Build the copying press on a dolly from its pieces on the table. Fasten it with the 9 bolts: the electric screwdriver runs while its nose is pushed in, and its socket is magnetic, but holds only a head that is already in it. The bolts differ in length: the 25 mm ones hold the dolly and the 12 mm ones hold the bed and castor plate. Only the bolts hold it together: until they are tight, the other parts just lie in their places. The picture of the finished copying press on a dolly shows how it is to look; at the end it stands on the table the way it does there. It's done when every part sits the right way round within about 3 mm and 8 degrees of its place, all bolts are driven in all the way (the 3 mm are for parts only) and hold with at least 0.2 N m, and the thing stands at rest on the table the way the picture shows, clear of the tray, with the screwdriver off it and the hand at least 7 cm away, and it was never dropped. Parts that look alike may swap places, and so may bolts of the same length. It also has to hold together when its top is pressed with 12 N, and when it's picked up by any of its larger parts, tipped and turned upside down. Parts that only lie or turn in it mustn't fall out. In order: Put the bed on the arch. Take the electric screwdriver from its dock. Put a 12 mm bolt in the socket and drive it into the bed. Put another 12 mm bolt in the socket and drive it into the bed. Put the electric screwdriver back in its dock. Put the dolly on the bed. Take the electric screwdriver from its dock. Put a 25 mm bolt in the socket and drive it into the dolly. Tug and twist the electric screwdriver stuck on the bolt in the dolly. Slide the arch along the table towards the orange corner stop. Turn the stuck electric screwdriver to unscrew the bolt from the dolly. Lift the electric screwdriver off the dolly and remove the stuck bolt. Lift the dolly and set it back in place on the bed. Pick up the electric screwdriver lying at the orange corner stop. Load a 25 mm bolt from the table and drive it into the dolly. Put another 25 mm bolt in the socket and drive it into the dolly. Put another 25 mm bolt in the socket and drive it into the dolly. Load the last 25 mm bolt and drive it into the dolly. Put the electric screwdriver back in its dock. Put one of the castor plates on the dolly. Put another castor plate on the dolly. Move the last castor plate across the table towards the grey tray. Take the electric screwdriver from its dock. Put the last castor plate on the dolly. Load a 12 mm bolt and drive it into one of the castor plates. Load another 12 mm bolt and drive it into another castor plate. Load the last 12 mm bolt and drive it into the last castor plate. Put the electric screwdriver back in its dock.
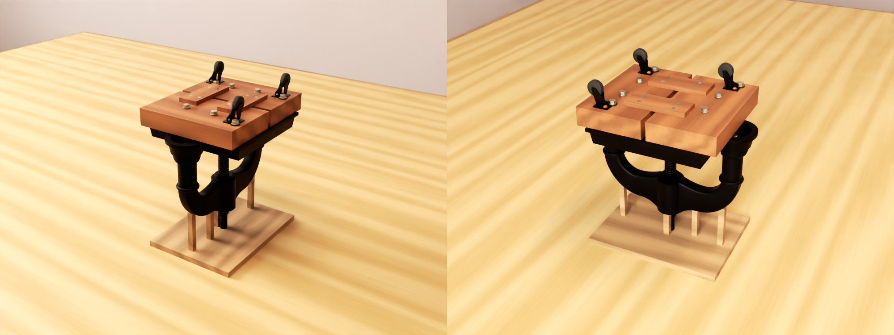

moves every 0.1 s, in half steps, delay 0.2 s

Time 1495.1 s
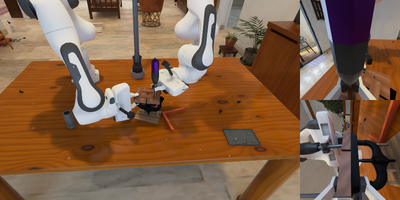C539 R488630418589500546500600500032e404528445 L506612416413511453454510588011e565502495

hold
hold
hold
hold
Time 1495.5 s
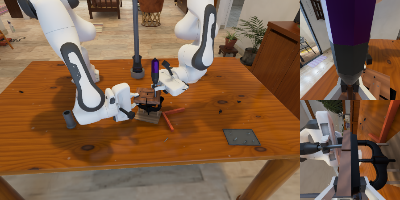C539 R488630418589500546500600500032e404528445 L506612416413511453454510588011e565502495

hold
hold
hold
hold
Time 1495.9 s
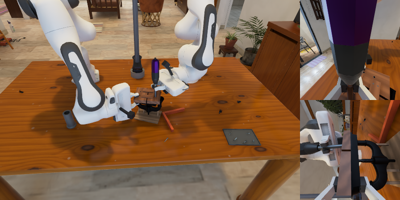C539 R488629418589500546500600500032e404527445 L506612416413511453454510588011e565502495

hold
hold
hold
hold
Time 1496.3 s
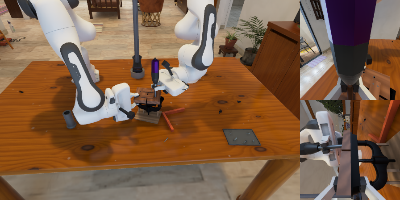C539 R488630418589500546500600500031e404528445 L506612416413511453453510588011e565502495

hold
hold
hold
hold
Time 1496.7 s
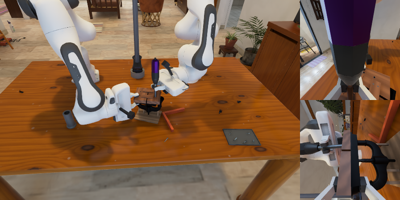C539 R488629418589500546500600500031e404528445 L506612416413511452453510588011e565502495

hold
L501500501
hold
hold
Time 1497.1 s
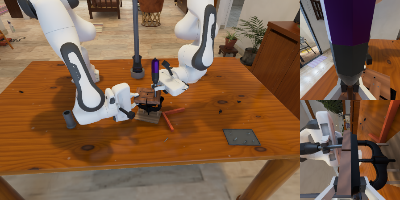C539 R488630418589500546500600500032e404528445 L506612416413511453454510588011e565502494

hold
hold
hold
hold
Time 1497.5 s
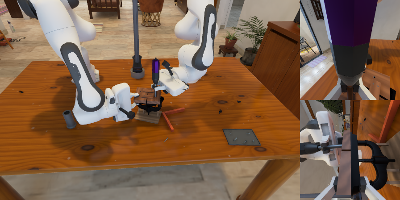C539 R488630418589500546500600500032e404528445 L506612416413511452453510588011e565502494

hold
hold
hold
hold
